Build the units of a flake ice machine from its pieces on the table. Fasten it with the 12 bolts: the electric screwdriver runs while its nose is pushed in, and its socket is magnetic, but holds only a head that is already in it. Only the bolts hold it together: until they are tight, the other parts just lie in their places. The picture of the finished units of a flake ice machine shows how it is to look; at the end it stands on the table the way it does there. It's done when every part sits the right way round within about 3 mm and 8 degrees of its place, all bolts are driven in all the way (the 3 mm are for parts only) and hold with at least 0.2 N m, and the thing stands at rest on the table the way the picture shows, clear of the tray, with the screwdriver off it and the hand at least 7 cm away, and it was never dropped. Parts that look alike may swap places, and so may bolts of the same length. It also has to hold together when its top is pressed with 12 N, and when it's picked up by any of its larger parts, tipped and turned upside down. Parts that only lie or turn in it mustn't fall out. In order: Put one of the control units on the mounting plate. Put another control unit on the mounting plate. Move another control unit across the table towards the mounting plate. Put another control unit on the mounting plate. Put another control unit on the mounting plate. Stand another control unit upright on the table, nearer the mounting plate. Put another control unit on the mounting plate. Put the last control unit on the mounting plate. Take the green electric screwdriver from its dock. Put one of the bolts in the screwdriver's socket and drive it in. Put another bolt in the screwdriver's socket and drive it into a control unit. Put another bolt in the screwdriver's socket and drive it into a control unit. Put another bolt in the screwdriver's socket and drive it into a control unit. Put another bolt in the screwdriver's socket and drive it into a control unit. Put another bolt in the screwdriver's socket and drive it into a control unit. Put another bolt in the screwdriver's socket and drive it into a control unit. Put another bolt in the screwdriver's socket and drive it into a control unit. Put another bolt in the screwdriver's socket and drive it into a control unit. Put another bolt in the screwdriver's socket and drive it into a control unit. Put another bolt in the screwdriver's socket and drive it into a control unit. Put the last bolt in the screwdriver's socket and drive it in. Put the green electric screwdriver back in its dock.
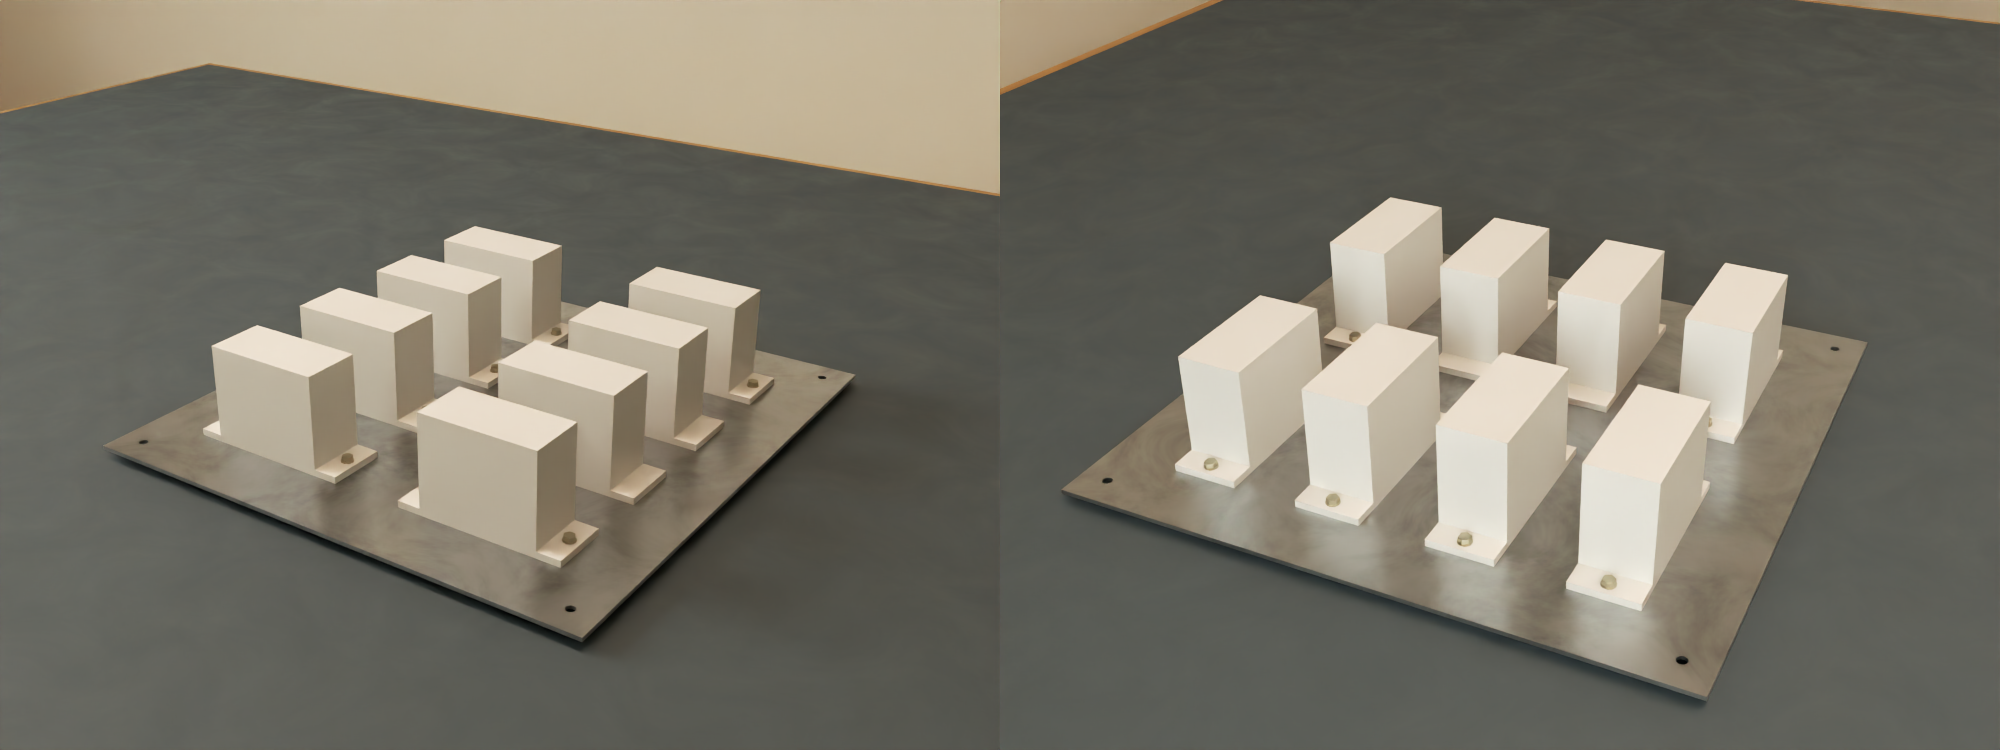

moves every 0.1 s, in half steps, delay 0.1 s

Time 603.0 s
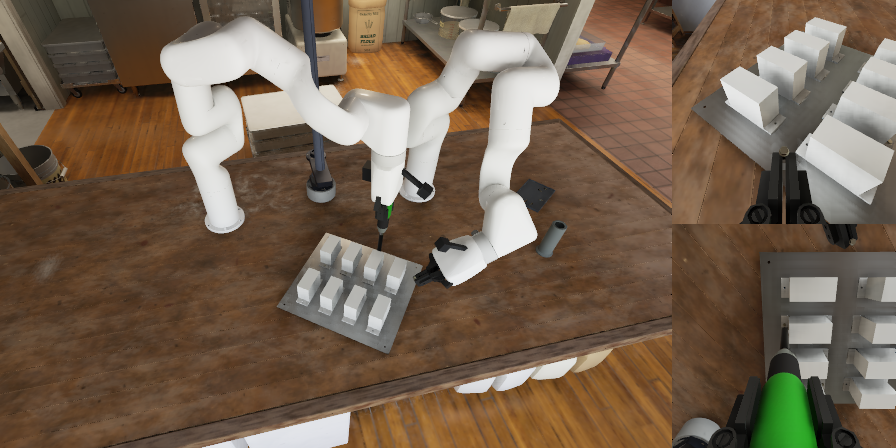C546 R531664421504600499458500409034e430579456 L554697392415550481478500598002e589586470

hold
R500498500
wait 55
R500492500
R500472500
R500444500
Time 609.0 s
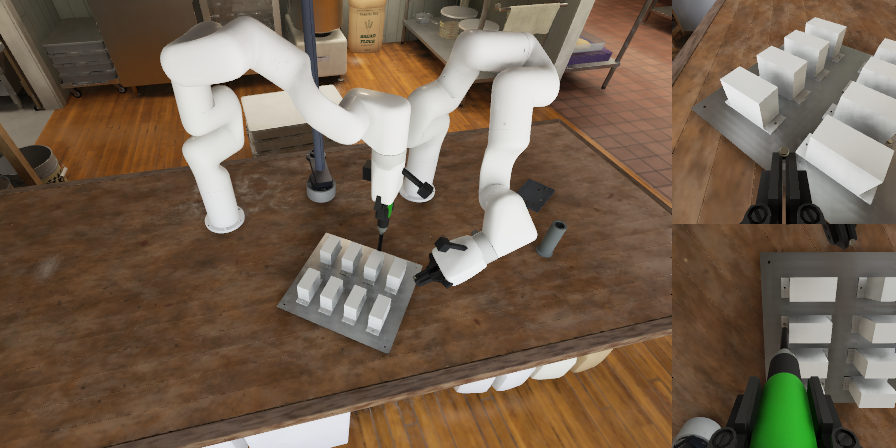C546 R531664421504600499458500409034e430579456 L554697392415550481478500598002e589586470

R504418499
R508416497500506500500
R512436483501520502500
R518462471501530502500
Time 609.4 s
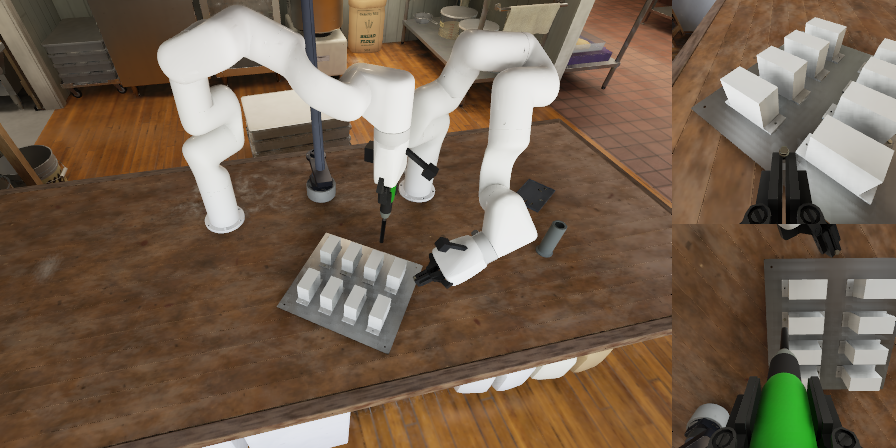C546 R532649421505600498456500410034e429579458 L554697392415550481478500598002e589586470

R519486462501534502500
R521494466500536500500
R520498467499536498500
R520500467499536498500
